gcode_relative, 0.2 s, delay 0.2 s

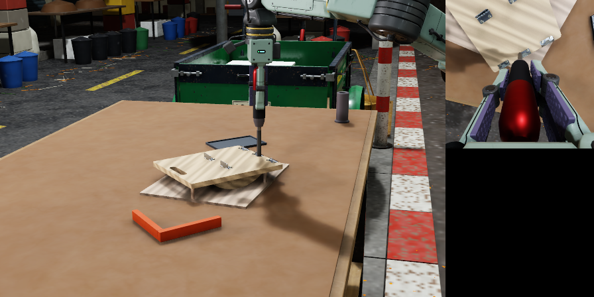R 701 104 182, 2 0 -100, 31 -95 0, 29. Base. Camera 386 1511 483, 27 -92 -28, -96 -27 -2

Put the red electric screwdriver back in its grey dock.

G91 G1 X6.1 Y10.2 Z2.6 A-4.2 B2.0 C-0.1 S15.0
